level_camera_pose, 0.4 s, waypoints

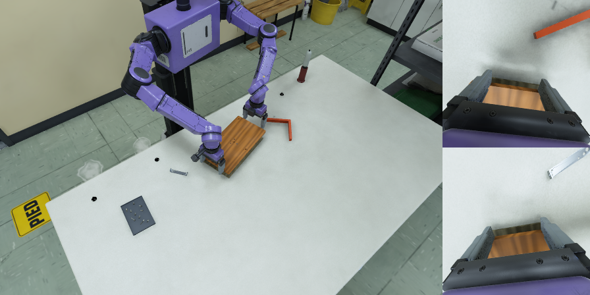R -38 1032 691, -2 100 -1, -79 -1 61, 94. L 170 1032 957, 1 100 2, 79 0 -61, 94. Base. Camera 1088, 0 79 61, 100 0 0
R491758423498600499421499561094 L542758489501600502579500439094 B500500500

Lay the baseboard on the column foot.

R492758424500600500420500560094 L541758489500600500580500440094
